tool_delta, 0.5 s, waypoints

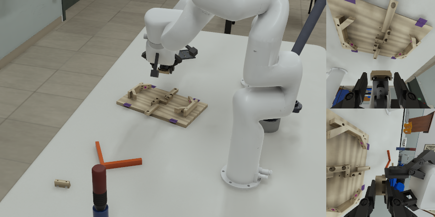R 37 732 1550, -21 50 -84, -12 -87 -48, 20. L 28 718 1515, 12 87 48, -97 0 25, 55. Camera 896, 2 51 86, 100 -4 0

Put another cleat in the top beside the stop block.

R500500500500500500480 L500500500500500500453
